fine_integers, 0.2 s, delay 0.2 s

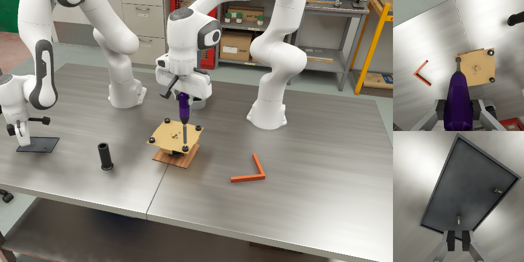R 496 -605 800, 0 0 -100, 77 64 0, 10. L 464 71 1081, 0 0 -100, -35 -94 0, 34. Camera 1357 329 1653, -77 -19 -61, -24 97 1
49612,-60524,80033,-13308,-28425,32,972,46393,7080,108144,-30889,5590,2,3434

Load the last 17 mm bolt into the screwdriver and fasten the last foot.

49649,-60563,78134,-13315,-28435,36,986,46391,7078,107844,-30896,5578,-20,0
